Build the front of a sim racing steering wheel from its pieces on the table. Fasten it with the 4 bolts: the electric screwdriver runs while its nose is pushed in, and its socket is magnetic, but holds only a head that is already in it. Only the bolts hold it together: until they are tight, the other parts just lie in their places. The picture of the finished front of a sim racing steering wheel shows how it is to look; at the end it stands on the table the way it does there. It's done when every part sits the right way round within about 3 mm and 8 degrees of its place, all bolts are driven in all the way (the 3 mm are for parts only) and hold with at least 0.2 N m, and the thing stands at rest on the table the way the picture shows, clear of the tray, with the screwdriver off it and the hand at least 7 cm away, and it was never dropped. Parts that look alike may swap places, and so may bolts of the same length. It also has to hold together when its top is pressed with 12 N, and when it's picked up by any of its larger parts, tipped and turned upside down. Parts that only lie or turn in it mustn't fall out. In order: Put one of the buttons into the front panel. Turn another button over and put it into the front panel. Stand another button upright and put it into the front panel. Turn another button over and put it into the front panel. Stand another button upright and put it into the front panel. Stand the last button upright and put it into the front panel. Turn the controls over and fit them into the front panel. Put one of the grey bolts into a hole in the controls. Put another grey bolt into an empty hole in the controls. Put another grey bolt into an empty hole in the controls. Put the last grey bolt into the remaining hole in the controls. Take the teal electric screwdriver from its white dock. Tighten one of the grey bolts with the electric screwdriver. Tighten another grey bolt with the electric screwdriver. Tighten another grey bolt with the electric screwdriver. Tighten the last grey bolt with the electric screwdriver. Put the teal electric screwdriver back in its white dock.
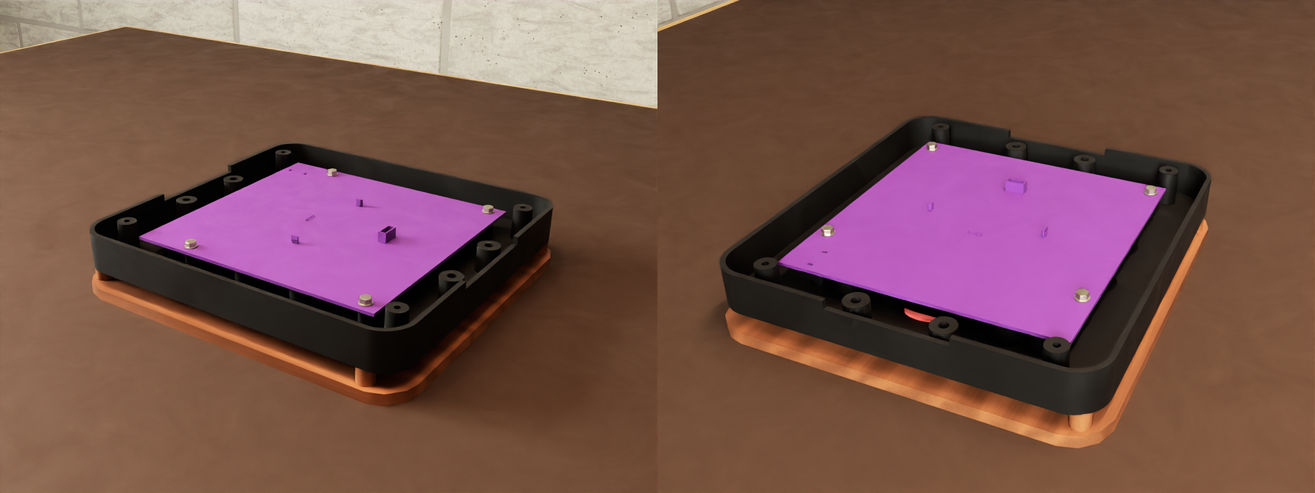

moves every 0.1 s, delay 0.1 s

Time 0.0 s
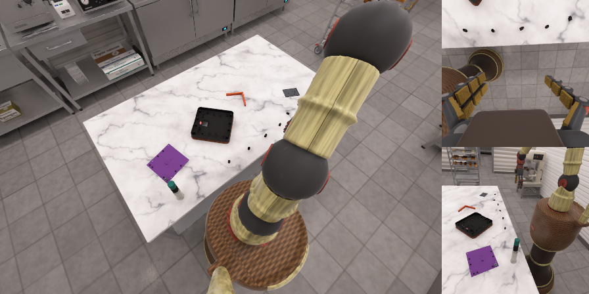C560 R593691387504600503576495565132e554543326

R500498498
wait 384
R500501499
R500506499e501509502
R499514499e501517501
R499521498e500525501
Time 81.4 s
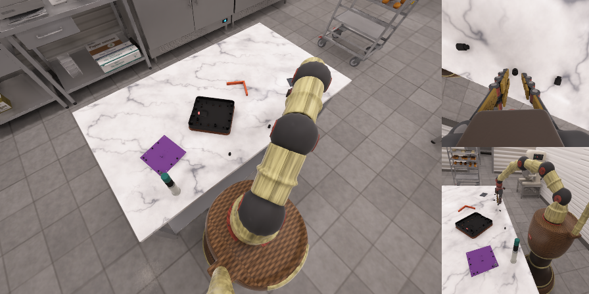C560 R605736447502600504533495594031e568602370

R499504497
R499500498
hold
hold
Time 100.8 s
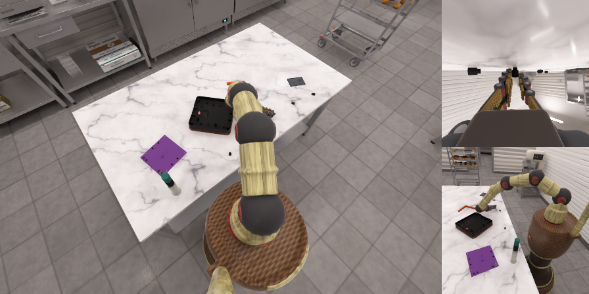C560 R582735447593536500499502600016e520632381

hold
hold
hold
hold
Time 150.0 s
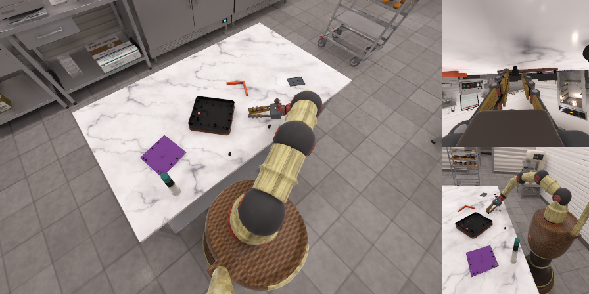C560 R544735447407536512488501401031e577633372

R499498498497500485500
R499497499497500481500
R499498498496500480500
R498497498496499479500
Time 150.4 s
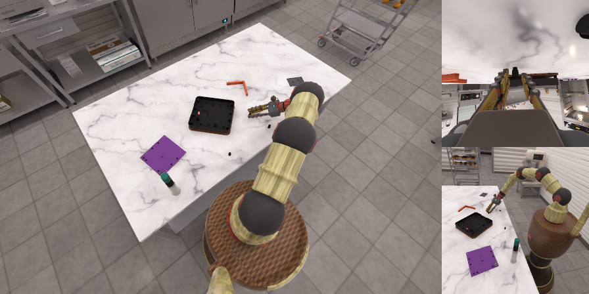C560 R544736447414550511487500401031e573621372

R499498499496499479500
R499497500496499479500
R498498499496500479500
R498497499496500479500
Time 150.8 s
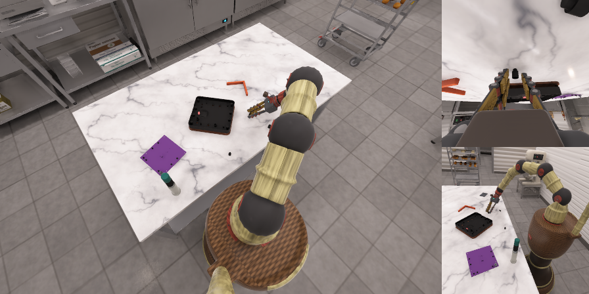C560 R544737447432573508487499401031e565606372

R498497498496500479500
R499497499496500479500
R498498499496499479500
R498498499496499479500
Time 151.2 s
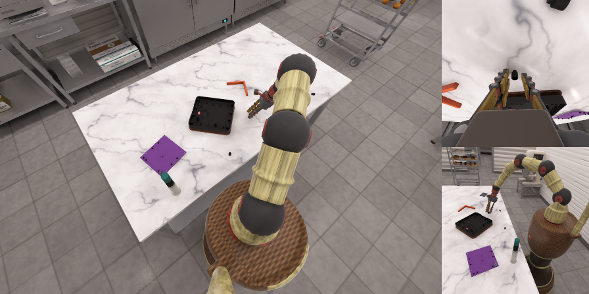C560 R544738447458591503486497401031e554596372

R497497499496500479500
R498497499497500480500
R499497500497500482479
R500498499497500487500
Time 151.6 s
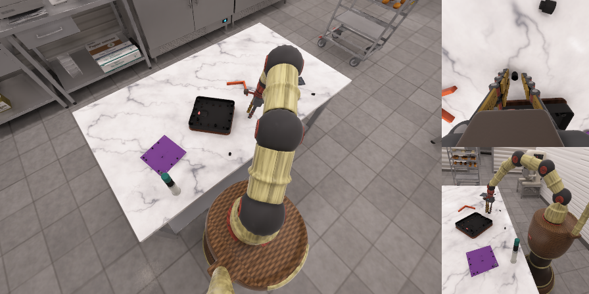C560 R544738447485599498486496401031e543590373

R500499498498500491500
R500499498
hold
hold
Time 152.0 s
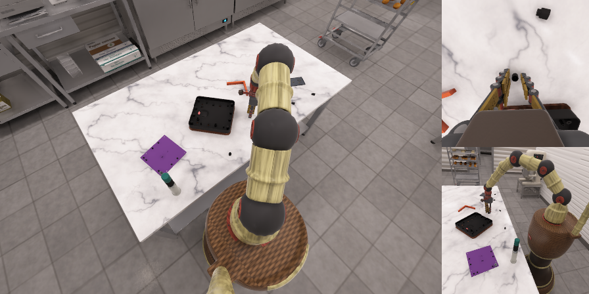C560 R544738447499600495485495401022e538590374

hold
hold
R500498498500500500494
hold
